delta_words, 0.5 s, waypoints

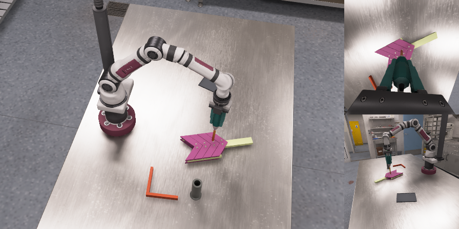R 199 1337 961, -3 100 -4, 92 1 -38, 30. Camera 1514, 1 80 60, 100 -1 0

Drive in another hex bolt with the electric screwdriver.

R right 3 down 1 near 4 tipaway 2 tipright 2 close 30
